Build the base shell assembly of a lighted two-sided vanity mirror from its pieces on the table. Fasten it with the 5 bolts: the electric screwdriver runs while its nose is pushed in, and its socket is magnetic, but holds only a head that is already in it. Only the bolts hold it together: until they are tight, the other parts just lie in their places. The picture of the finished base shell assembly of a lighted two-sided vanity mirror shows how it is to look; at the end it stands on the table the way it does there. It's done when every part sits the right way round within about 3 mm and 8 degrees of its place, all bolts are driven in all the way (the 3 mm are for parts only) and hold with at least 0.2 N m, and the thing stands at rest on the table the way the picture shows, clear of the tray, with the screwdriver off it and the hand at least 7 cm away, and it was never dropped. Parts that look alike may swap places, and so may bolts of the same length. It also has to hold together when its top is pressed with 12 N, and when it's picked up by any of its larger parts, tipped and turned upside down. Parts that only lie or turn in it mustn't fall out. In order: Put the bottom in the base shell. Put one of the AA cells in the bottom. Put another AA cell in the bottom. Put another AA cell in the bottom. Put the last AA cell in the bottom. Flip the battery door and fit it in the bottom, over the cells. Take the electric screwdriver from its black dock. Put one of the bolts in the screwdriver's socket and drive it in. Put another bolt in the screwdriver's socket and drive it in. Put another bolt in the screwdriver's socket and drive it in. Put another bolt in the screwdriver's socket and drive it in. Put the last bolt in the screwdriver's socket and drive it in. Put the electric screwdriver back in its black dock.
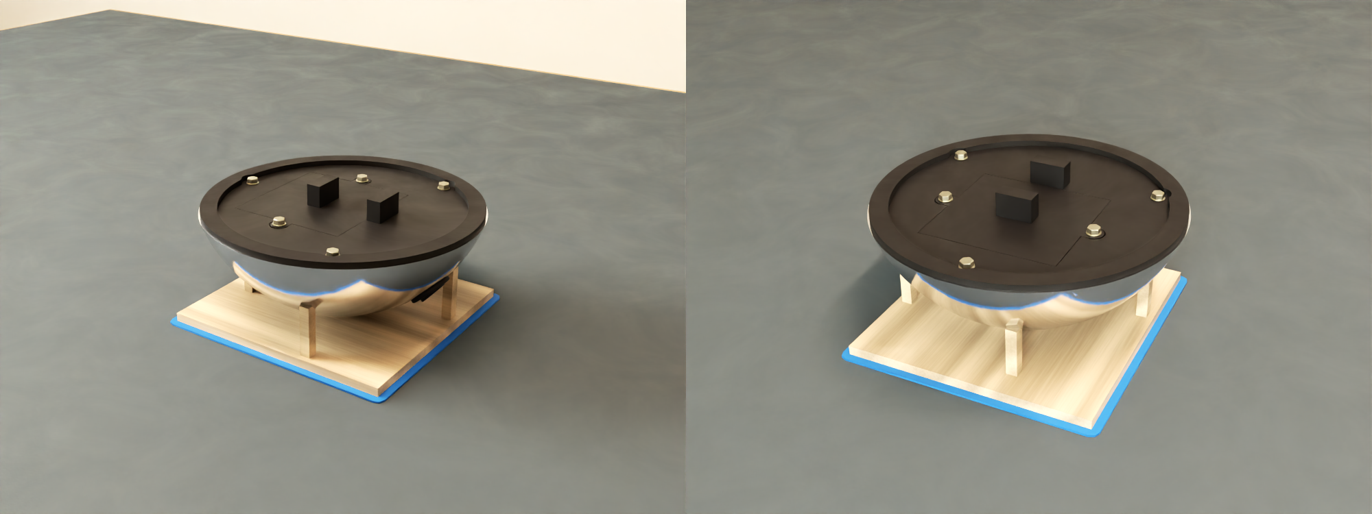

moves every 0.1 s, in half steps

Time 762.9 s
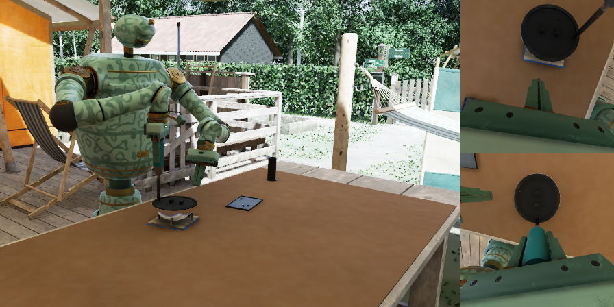C512 R443580600499600501487501401037e380539567 L473606623480588457408499539001e493570718

hold
hold
hold
hold
hold
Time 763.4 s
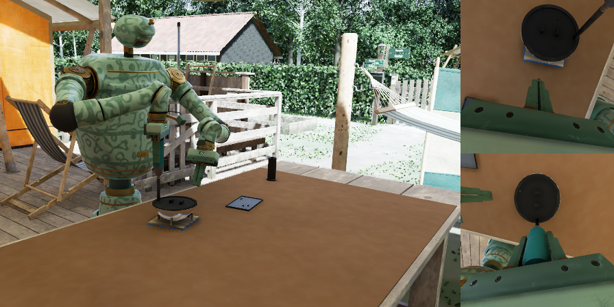C512 R443580600499600501487501401037e380539567 L473606623480588457408499539001e493570718

hold
hold
hold
hold
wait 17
R500502500
